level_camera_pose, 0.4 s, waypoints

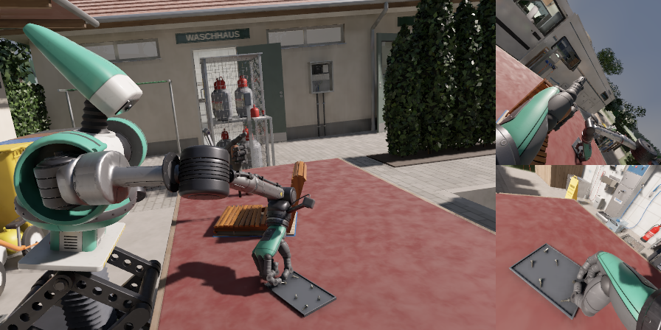R 41 475 746, 21 95 -23, -72 0 -70, 0, tips 18 36 106, 18 59 108, 7 44 74, -10 40 66, -21 39 60. L -61 220 1169, 12 -8 -99, -98 12 -13, 0, tips 67 -95 79, 22 -46 80, 5 -43 78, -11 -36 74, -29 -43 75. Base. Camera 481, -2 22 97, 100 9 0
R510619437521595477428500430000t500500500i500500500m500500500r500500500l500500500 L485555542512492401402512487000t500500500i500500500m500500500r500500500l500500500 B500500500

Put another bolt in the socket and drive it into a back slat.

L485555542512493401402512487000t498499500i500500496m500500496r500499496l500500499
